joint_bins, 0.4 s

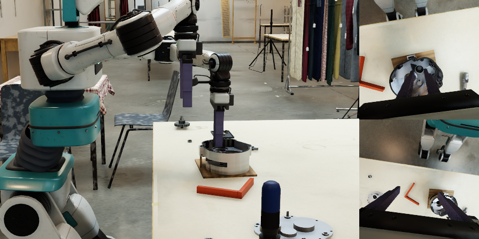R joints 110 40 -86 108 -70 101 -110, 402 -158 268, 0 0 -100, 0 100 0, 128. L joints 89 14 -93 74 -89 87 -120, 518 51 87, -2 0 -100, 0 100 0, 32. Torso joints 310. Base. Camera 317 -1601 519, 4 98 -21, 100 -5 -1

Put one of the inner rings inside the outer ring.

128 128 128 128 128 128 128 255 132 127 131 125 131 133 126 65 128 128 128 128
